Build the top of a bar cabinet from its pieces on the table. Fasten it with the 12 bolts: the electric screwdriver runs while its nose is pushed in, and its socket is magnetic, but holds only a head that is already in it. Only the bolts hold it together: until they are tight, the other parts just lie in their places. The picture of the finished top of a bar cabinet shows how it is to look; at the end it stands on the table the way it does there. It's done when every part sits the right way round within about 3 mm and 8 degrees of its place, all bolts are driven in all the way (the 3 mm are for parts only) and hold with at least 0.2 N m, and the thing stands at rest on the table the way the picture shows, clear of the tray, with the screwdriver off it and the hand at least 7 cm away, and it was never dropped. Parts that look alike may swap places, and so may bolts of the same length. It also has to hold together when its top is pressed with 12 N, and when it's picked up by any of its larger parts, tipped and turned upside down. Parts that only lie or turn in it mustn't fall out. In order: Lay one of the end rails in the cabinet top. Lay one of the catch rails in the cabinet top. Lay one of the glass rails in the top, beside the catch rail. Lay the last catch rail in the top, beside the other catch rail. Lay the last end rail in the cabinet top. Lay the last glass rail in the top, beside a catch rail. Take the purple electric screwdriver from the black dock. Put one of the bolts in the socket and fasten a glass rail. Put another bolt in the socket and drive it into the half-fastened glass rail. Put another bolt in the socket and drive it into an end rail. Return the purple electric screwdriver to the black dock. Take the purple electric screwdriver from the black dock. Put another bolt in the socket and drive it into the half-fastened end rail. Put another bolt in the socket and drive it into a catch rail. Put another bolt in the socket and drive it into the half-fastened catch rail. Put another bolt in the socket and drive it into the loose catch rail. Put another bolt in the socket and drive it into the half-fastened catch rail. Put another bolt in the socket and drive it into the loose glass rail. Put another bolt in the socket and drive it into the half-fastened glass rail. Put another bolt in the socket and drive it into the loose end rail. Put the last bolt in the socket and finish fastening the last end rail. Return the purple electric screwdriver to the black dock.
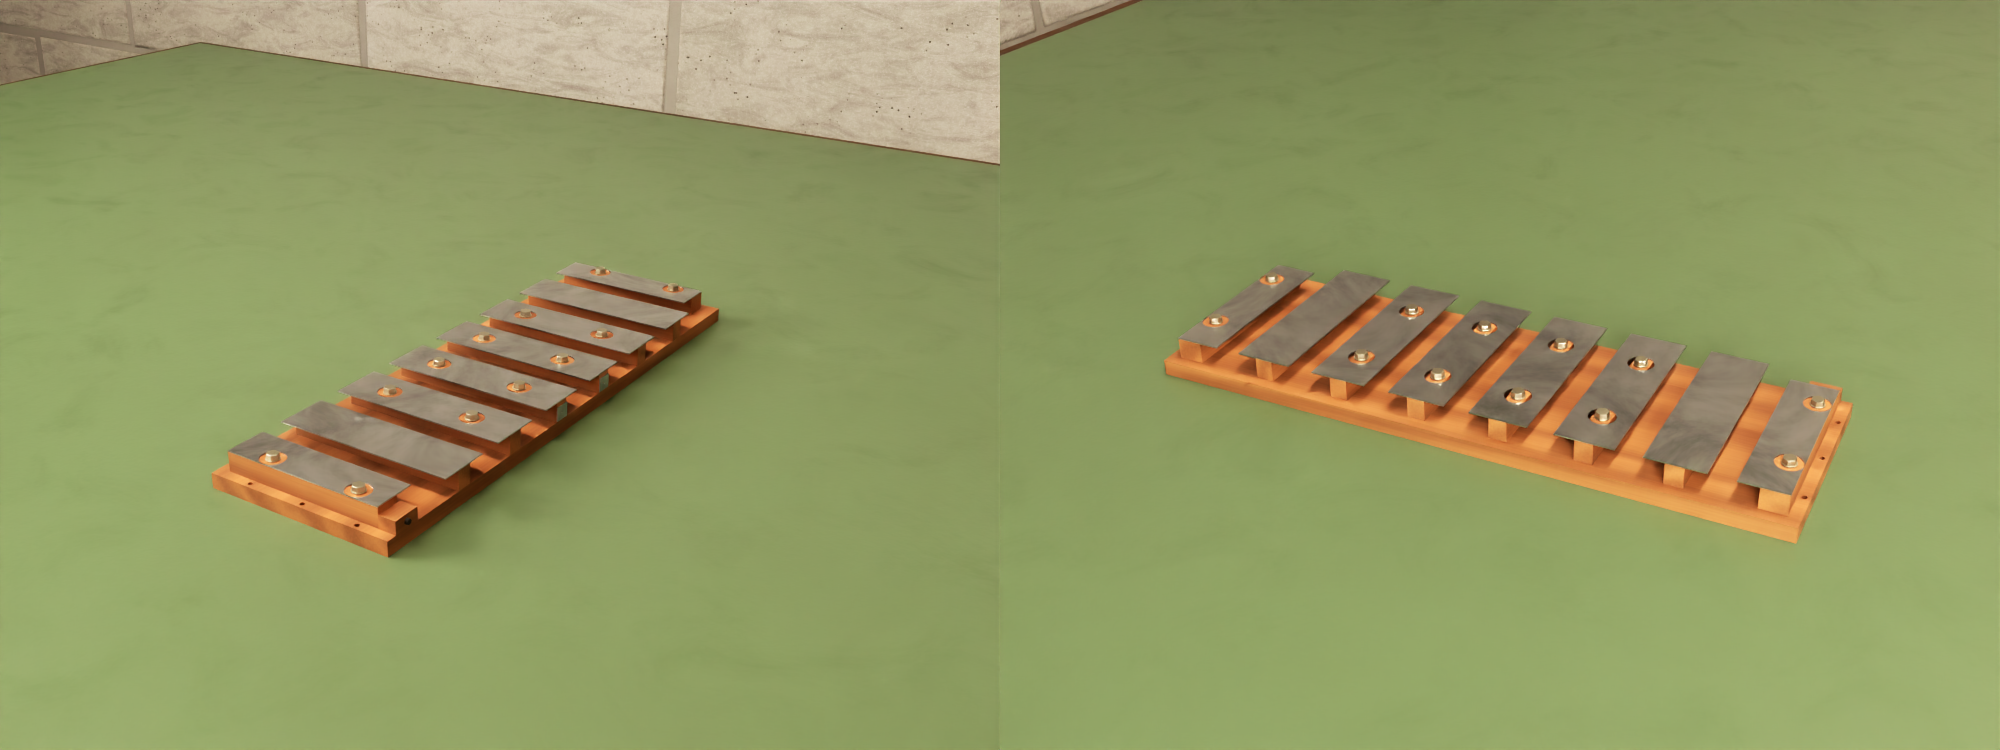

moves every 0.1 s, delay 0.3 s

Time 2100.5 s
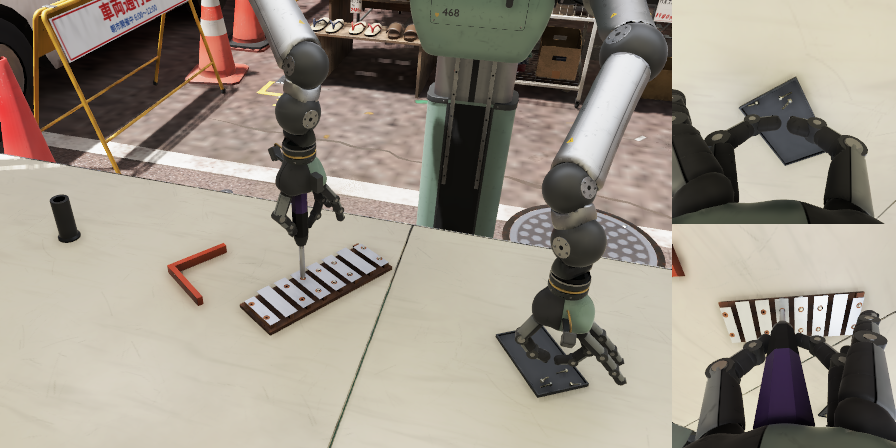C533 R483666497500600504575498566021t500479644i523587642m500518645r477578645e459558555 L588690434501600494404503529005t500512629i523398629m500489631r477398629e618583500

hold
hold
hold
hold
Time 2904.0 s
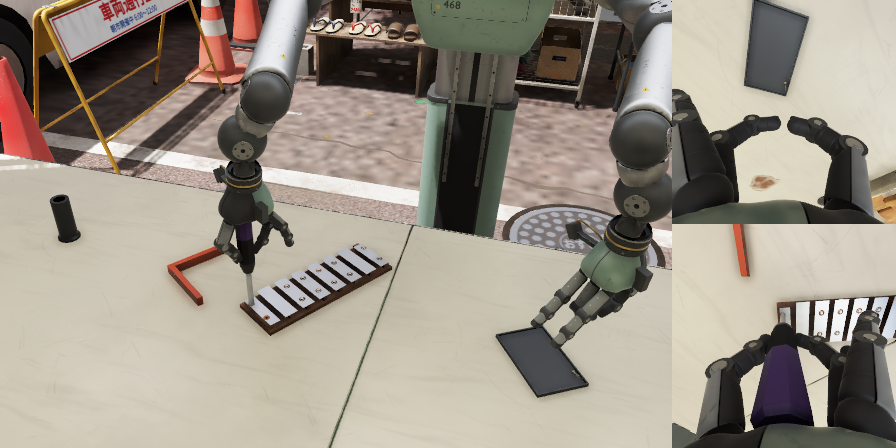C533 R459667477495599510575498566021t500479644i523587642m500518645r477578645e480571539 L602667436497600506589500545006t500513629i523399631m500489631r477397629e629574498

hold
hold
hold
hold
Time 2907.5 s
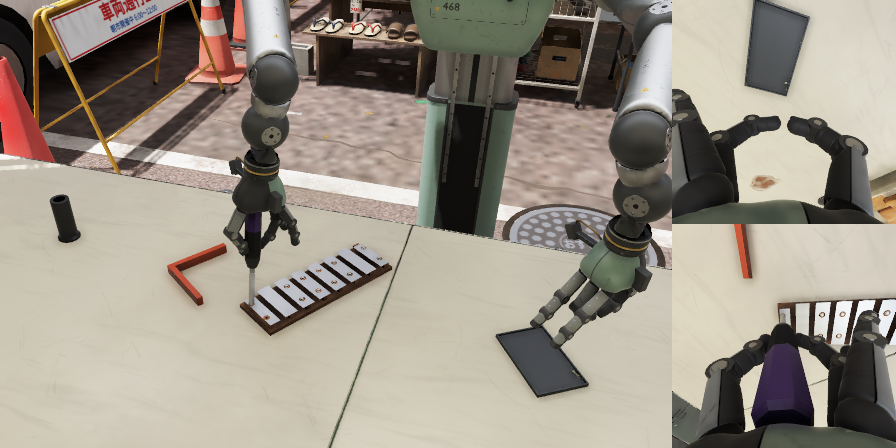C533 R463666482481598494574518564021t500479644i523587642m500518645r477578645e460566553 L601667436497600506589500545006t500513629i523399631m500489631r477397629e629574498

R507501508494500504500
R503497503497500502500
R502494502
R506489501501500500500
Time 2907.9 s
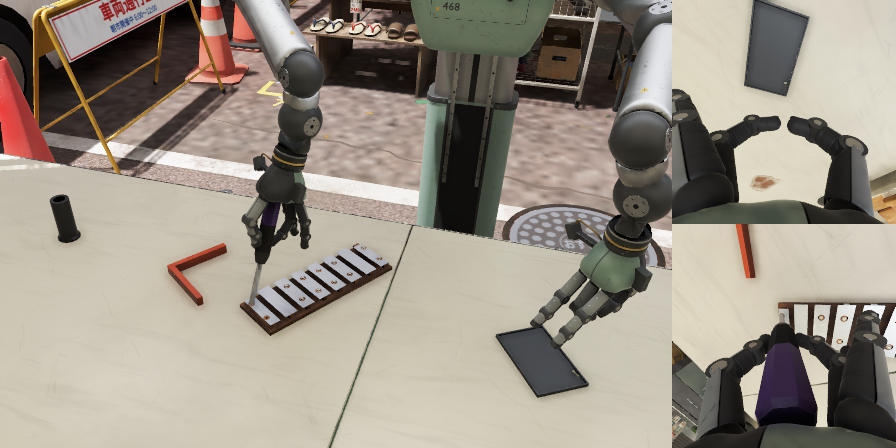C533 R467668487471593479572536560021t500479644i523587642m500518645r477578645e455566559 L601667436497600506589500545006t500513629i523399631m500489631r477397629e629574498

R512484500502500499500
R521480499503500497500
R528478499505500496500e515488485
R535477498506500496500e521482480
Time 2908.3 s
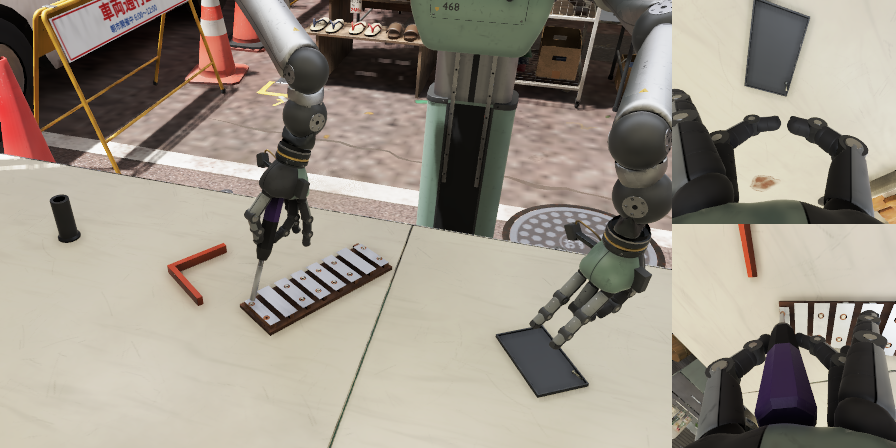C533 R469665488470593479571536560021t500479644i523587642m500518645r477578645e454565559 L601667436498600506589499545006t500513629i523399631m500489631r477397629e629574498

R540477498507500496500e526478478
R541478498507500495500e530474478
R540479498507500494500e532472480
R540478498507500494500e532476482
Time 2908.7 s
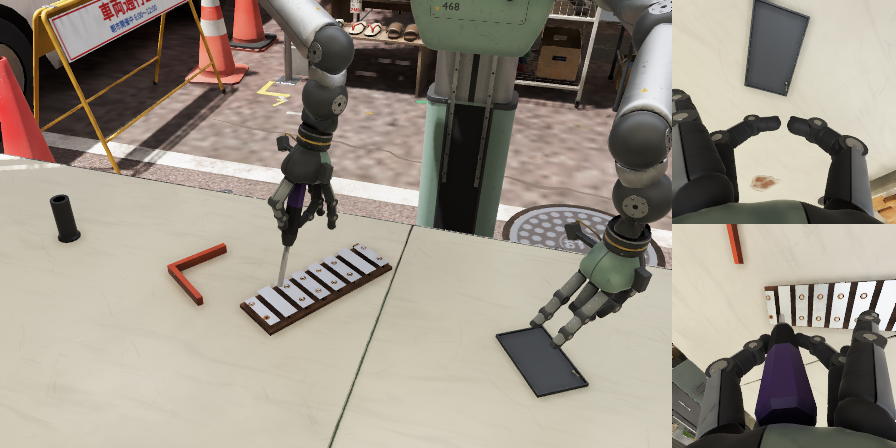C533 R484655487477596487573526563021t500479644i523587642m500518645r477578645e463557552 L601667435497600506589500545006t500513629i523399631m500489631r477397629e629574498

R541478500507500495500e533480484
R541478499507500495500e533483485
R541477498507500495500e533486486
R536480498506501495500e531487489
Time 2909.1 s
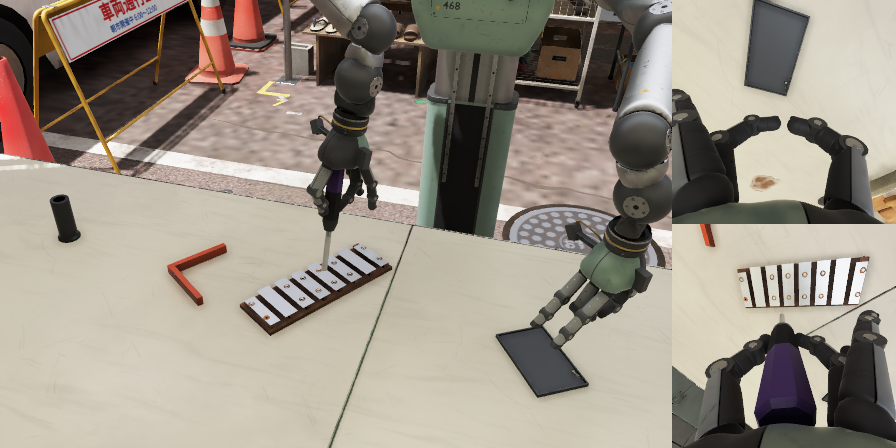C533 R502646486485599498575513565021t500479644i523587642m500518645r477578645e476545545 L601667435497600506589500545006t500513629i523399631m500489631r477397629e629574498

R531484499505500495500
R523487500504500497500
R515491501503500498500
R508495501
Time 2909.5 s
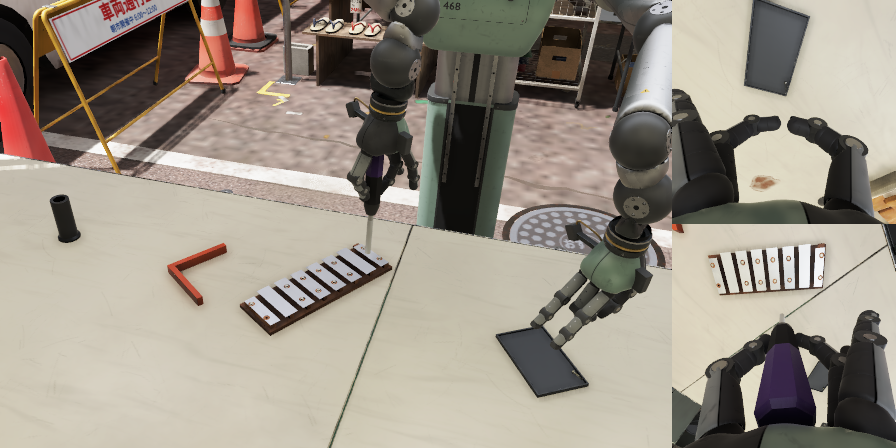C533 R519638485492599507576502566021t500479644i523587642m500518645r477578645e489539541 L602667435497600506589500545006t500513629i523399631m500489631r477397629e629574498

R502497502500500499500
hold
hold
hold
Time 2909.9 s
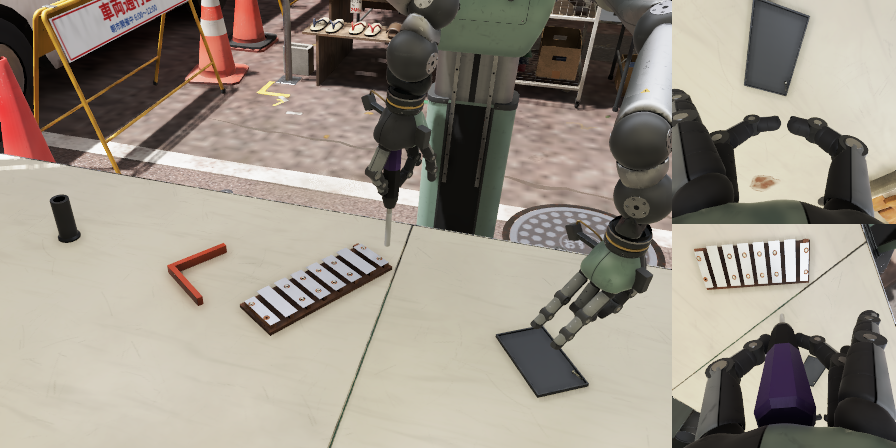C533 R523636485494599510576498565021t500479644i523587642m500518645r477578645e492539539 L602667435497600506589500545006t500513629i523399631m500489631r477397629e629574498

hold
Rm500466481
hold
R500499501
R500504501 L500504503
R500511502e505512498 L500512503e494516501
R500519502e504521499 L500519504e496524500
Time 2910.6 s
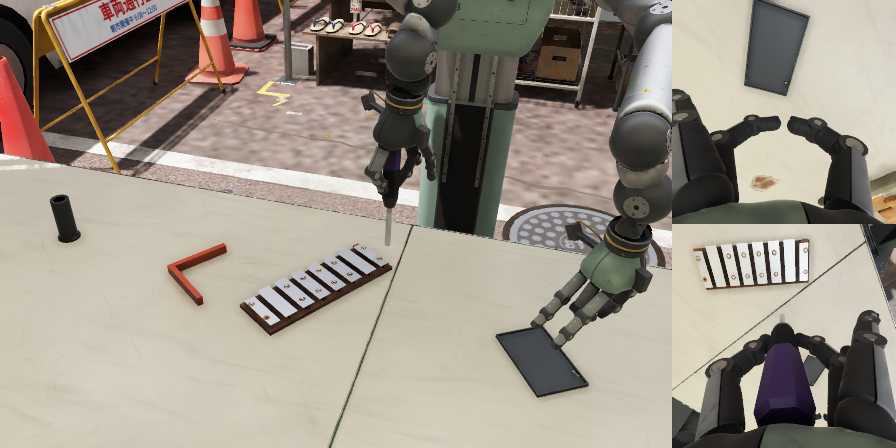C533 R523636485494599510576498565021t500479644i523587642m500518645r477578645e491539540 L602667435497600506589500545006t500513629i523399631m500489631r477397629e629574498

R500524502e504528500 L501524503e496529500
R500526501e503531499 L501526502e495531500
R500528501e504532500 L500528503e495533500
R499526502e504531501 L500527503e495531500
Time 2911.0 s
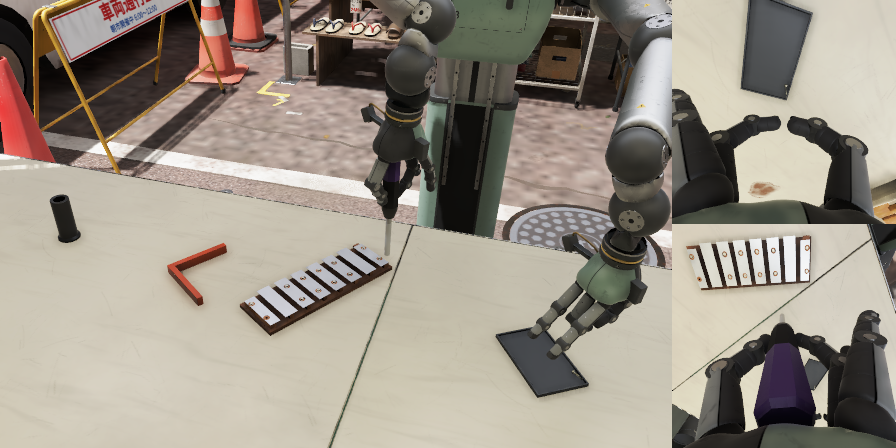C533 R523643486494599510576498565021t500479644i523587642m500518645r477578645e492544539 L601674436497600506590500545006t500513629i523399631m500489631r477397629e629579498

R500522502e505527502 L500522503e496527500
R500515502e505521502 L500515503e496521499
R500507502 L500508503e496513499
hold
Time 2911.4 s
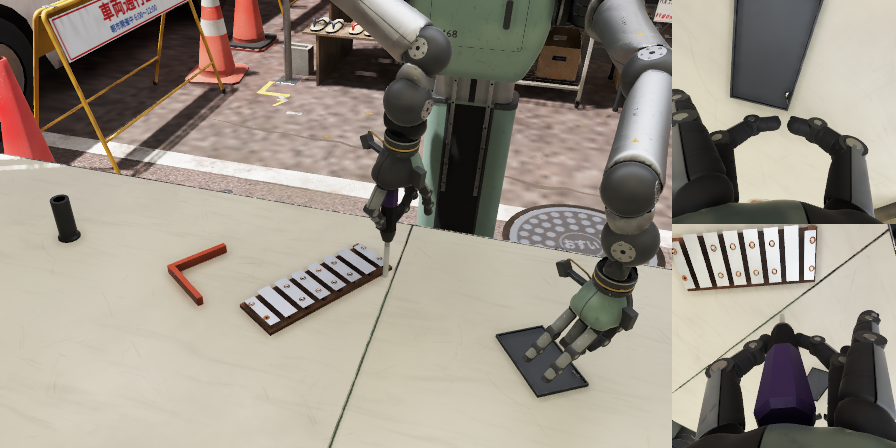C533 R523657485494599510576498565021t500479644i523587642m500518645r477578645e491559539 L602688436497600506589500545006t500513629i523399631m500489631r477397629e628594498

hold
hold
hold
hold
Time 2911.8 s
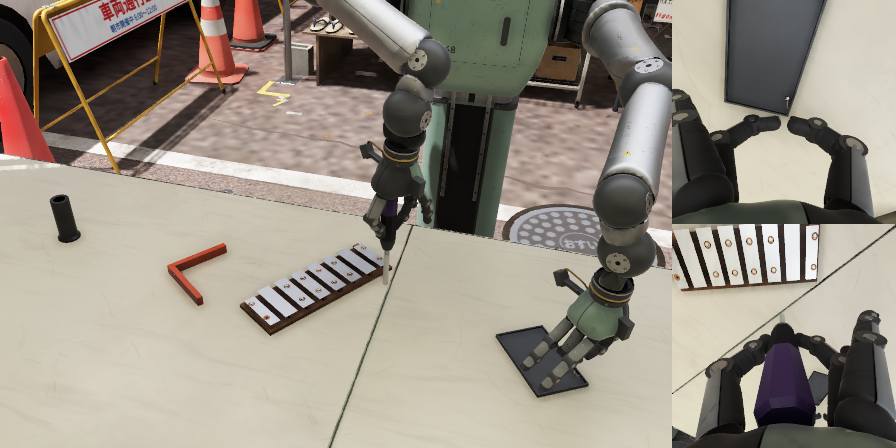C533 R523658485494599510576498565021t500479644i523587642m500518645r477578645e491562539 L601690435497600506589500545006t500513629i523399631m500489631r477397629e629596498

hold
hold
R500499502
hold
hold
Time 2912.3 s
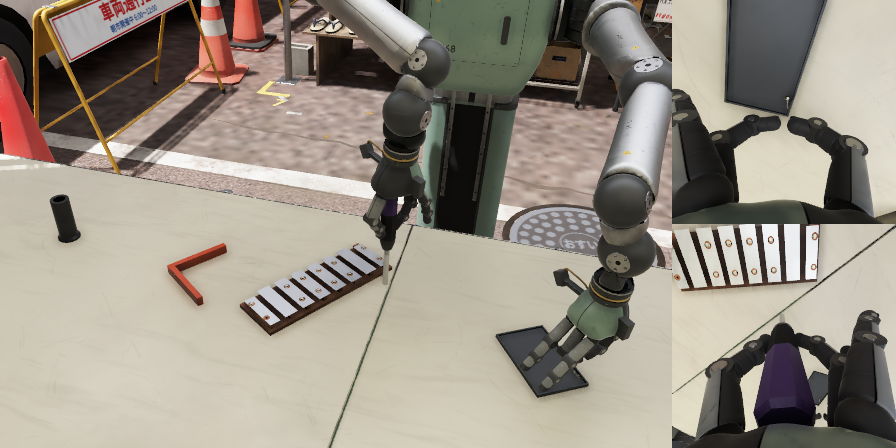C533 R523659485494599510576498565021t500479644i523587642m500518645r477578645e491562539 L601690436497600506589500545006t500513629i523399631m500489631r477397629e629597498

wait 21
Rt500522491
hold
hold
hold
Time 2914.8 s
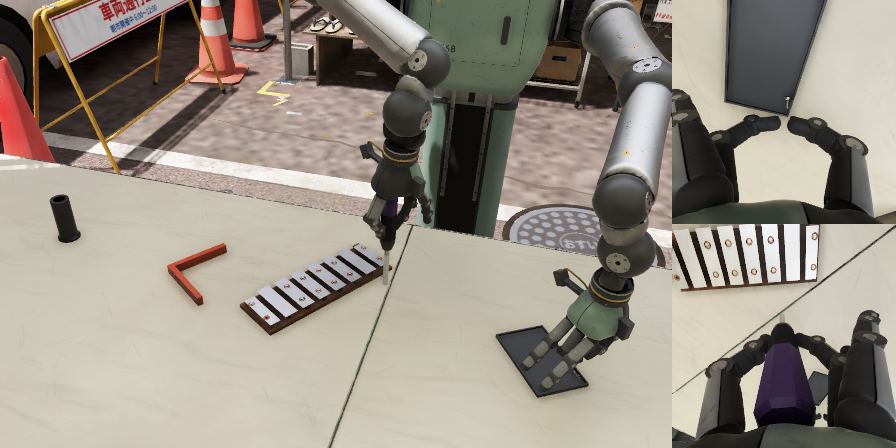C533 R523659486494599510576498565021t500479644i523587642m500518645r477578645e491562539 L601690436497600506589500545006t500513629i523399631m500489631r477397629e628597498

Rt500523490
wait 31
L501501504500501500500
L501504505500503500500
L501509505499505500500
Rm500466480 L501513506499506500500e499505500
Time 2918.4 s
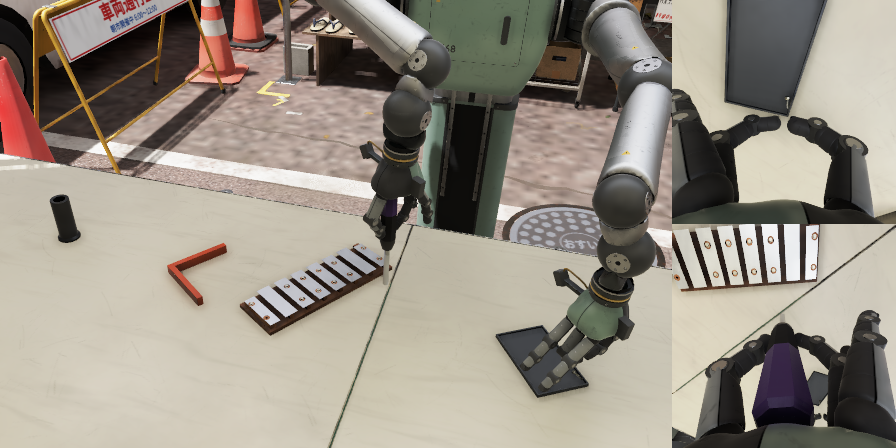C533 R523659486494599510576498565021t500479644i523587642m500518645r477578645e491562539 L601691436497600506590500544006t500513629i523399631m500489631r477397629e629597498

L501515506500506500500
L500515505500506500500
L500512504
L500506503
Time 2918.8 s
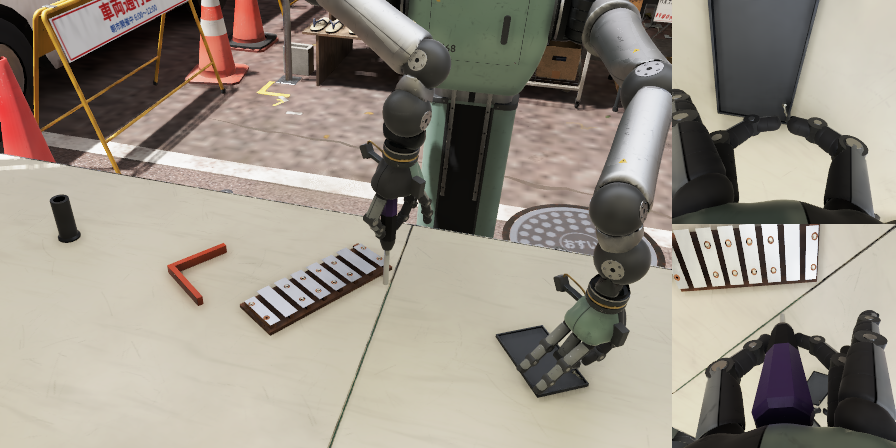C533 R523659486494599510576498565021t500479644i523587642m500517645r477578645e491562539 L602696437498600506593500536006t500513629i523399631m500489631r477397629e629598498

L500502503
L500500504500501500500
L501499503
hold
